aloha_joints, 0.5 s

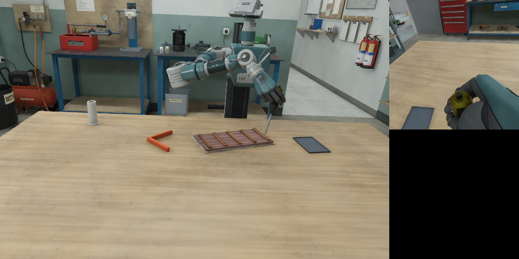R joints 79 36 -67 111 62 -65 90, 554 66 194, -3 66 -75, 100 -2 -5, 0, tips 15 40 121, 24 48 123, 6 50 124, -10 44 55, -22 42 51. Torso joints 539. Base. Camera 1684 -306 527, -92 2 -38, 1 100 4
[1.387, 0.637, -1.165, 1.940, 1.076, -1.133, 1.576, 0.00, 0.015, 0.040, 0.121, 0.024, 0.048, 0.123, 0.006, 0.050, 0.124, -0.010, 0.044, 0.055, -0.022, 0.042, 0.051, 0.539, 0.000, 0.000, 0.000]

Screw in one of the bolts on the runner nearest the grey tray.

[1.298, 0.681, -1.121, 1.976, 1.047, -1.006, 1.617, 0.00, 0.015, 0.070, 0.106, 0.020, 0.039, 0.119, 0.004, 0.034, 0.112, -0.010, 0.042, 0.057, -0.021, 0.041, 0.051, 0.540, 0.000, 0.000, 0.000]
